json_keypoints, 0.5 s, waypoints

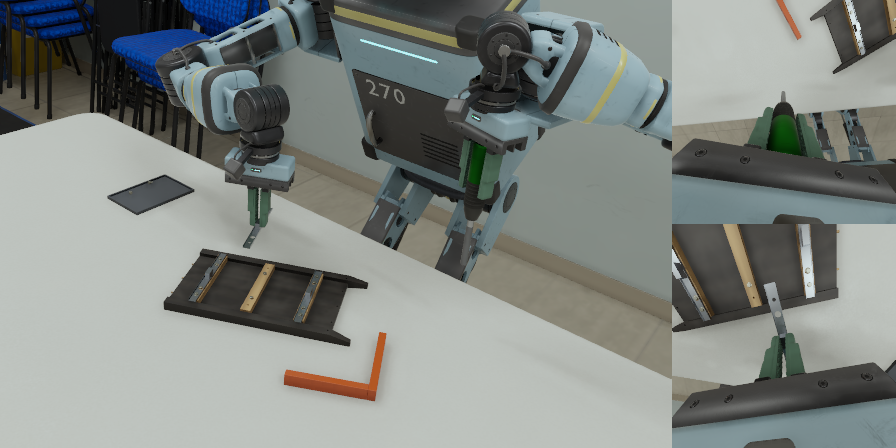R 460 -61 841, -1 0 -100, 46 -89 0, 7. L 387 300 1021, 0 0 -100, -33 -94 0, 31. Base. Camera 1243 682 1461, -70 -51 -50, -62 78 8
{"right": {"points": [460.8, -60.4, 961.3, 453.6, -48.9, 841.3, 466.1, -72.6, 841.3]}, "left": {"points": [387.1, 299.5, 1140.7, 378.4, 276.0, 1020.6, 395.1, 324.1, 1020.7]}, "base": [0.0, 0.0, 0.000]}

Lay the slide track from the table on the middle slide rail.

{"right": {"points": [539.7, 11.2, 956.1, 534.9, 20.6, 836.2, 544.0, 2.8, 836.1]}, "left": {"points": [387.2, 299.7, 1141.4, 383.5, 290.7, 1021.3, 390.1, 309.6, 1021.4]}, "base": [0.0, -0.1, 0.000]}
